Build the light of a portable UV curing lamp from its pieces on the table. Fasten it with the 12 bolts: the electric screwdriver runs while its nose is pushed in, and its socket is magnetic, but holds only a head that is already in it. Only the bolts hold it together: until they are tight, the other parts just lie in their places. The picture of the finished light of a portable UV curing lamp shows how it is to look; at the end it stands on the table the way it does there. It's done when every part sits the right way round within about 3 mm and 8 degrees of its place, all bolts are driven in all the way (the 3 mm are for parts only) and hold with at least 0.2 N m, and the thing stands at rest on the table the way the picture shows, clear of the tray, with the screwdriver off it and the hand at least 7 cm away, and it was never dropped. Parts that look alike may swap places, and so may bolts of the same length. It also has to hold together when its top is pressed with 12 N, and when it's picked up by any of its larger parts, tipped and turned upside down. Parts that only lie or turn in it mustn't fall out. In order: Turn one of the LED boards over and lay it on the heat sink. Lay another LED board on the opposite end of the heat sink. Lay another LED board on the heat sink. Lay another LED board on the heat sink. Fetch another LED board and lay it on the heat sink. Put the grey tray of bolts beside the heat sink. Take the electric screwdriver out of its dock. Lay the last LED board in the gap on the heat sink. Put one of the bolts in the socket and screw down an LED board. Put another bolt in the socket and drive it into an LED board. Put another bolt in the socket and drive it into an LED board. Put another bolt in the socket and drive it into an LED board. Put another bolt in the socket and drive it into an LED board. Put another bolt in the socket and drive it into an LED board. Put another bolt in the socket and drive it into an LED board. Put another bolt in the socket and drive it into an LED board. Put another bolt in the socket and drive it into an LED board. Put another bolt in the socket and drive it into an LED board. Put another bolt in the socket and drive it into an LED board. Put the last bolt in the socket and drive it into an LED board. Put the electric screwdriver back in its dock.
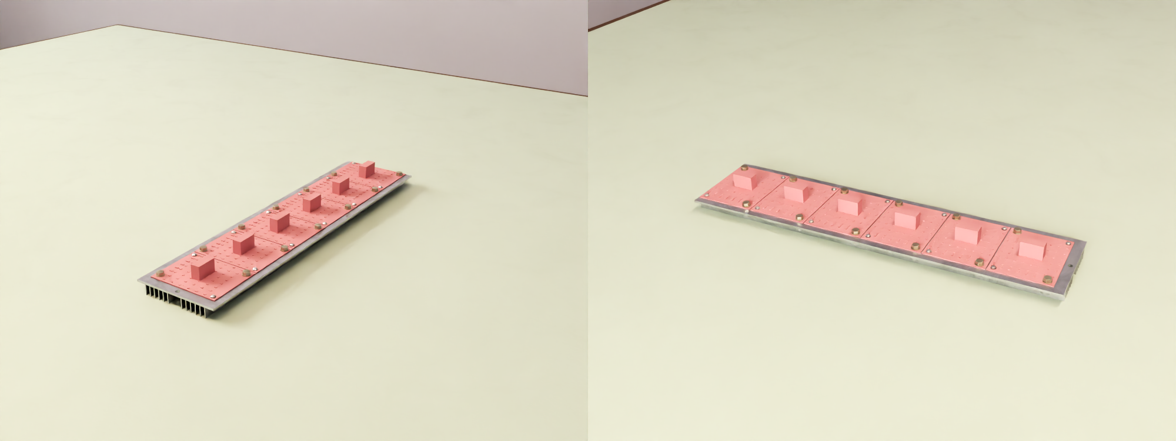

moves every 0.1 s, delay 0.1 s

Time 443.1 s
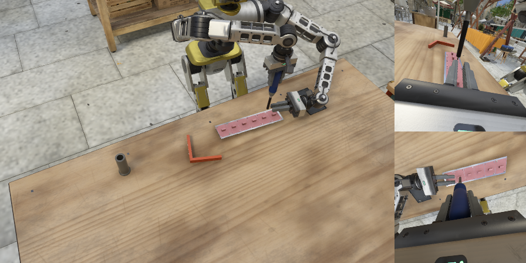C554 R577720467500600500406500466032e506665479 L584759470402504483483500599012e656729544

R465514482 L465511491504497482500
R465515483 L460511490504496480500
R467515484 L459511489504496479500
R468515485 L461511489505497480496e481462462
R475514488 L469513491505497483500
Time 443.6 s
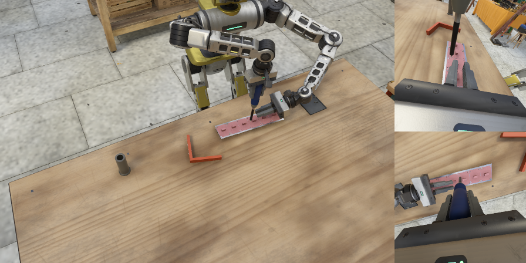C554 R559728458500600500406500466032e489668474 L565764465409536479478500597012e652720534

R482513492 L477515493503498487493
R490511496 L488515496502499493500
R496509498 L495513498501499497500
R499506499 L499509500
R500504500 L500505501
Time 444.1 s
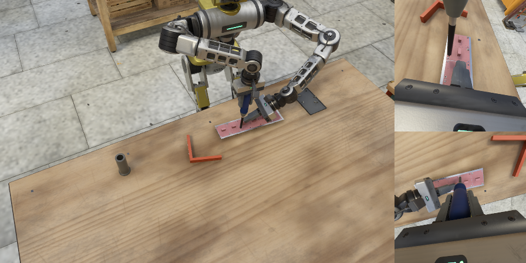C554 R550735454500600500406500466032e481671472 L555772462419554479474499597000e643710521

hold
hold
hold
hold
hold
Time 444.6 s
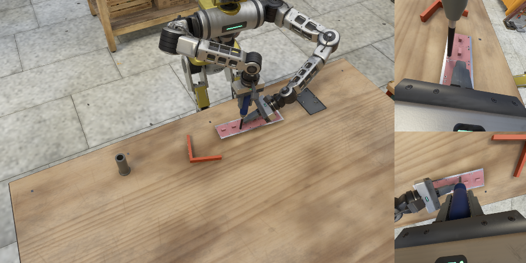C554 R550736454500600500406500466032e481672472 L554772462419554478474500597000e643711521

hold
hold
hold
hold
hold
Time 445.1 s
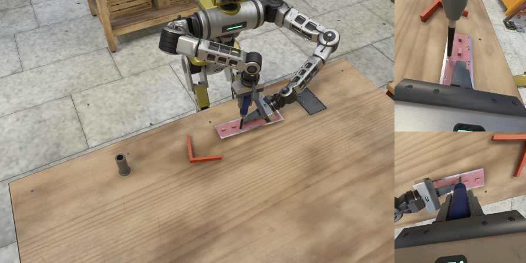C554 R550736454500600500406500466032e481672472 L554772462419554478474500597000e643711521

hold
hold
hold
hold
hold
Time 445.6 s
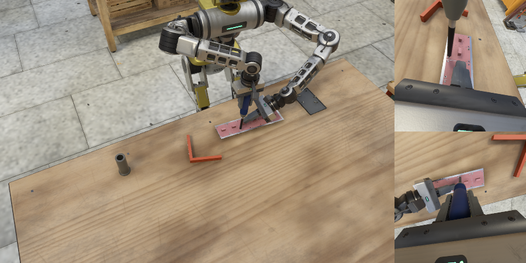C554 R550736454500600500406500466032e481672472 L554772462419554478474500597000e643711521

hold
hold
hold
hold
R500500499
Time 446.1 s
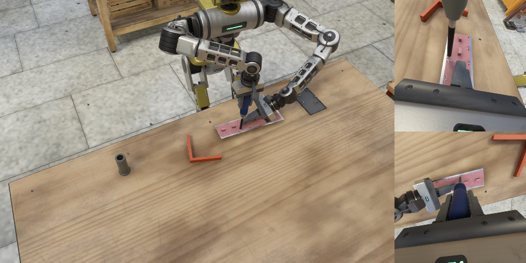C554 R550736454500600500406500466032e481672472 L554772462419554478474500597000e643711521

R500501499
hold
R500501499
R500501500
R500502500
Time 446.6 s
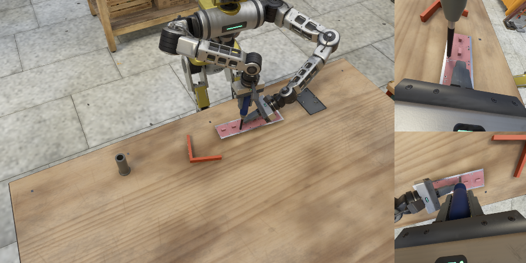C554 R550737454500600500406500466032e481672472 L554772462419554478474500597000e643711521

R500502500
R500502499
hold
hold
hold
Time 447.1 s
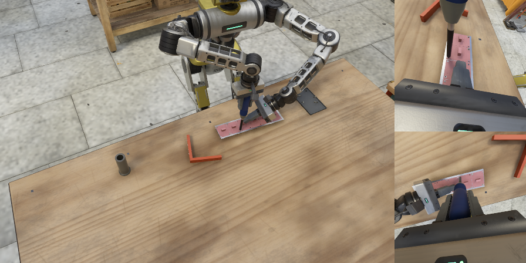C554 R550738453500600500406500466032e481672472 L554772462419554478474500597000e643711521

hold
hold
hold
hold
hold
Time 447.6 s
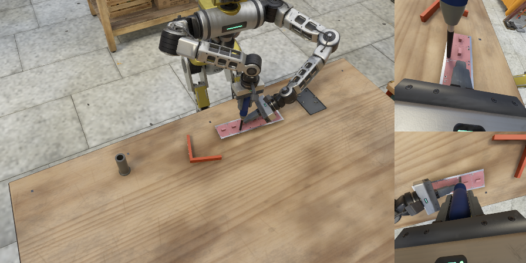C554 R550738453500600500406500466032e481672471 L554772462419554478474500597000e643711521

hold
hold
hold
hold
hold
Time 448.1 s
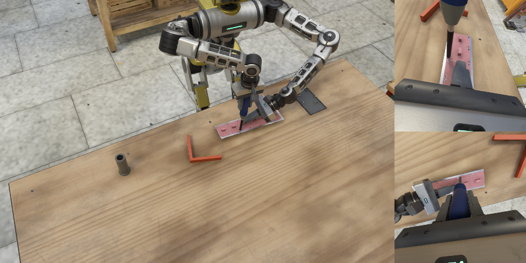C554 R550738453500600500406500466032e481672472 L554772462419554478474500597000e643711521

hold
hold
R500500500
R500501500
R500503500
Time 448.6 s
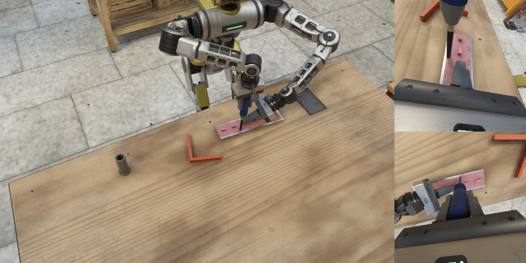C554 R550738453500600500406500466032e481672472 L554772462419554478474500597000e643711521

R500503499
R500503499
R500504499
hold
R500503500
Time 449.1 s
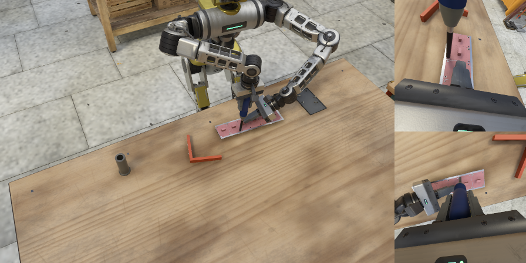C554 R550739453500600500406500466032e481673471 L554772462419554478474500597000e643711521

hold
Re500498501
hold
R500504500
hold
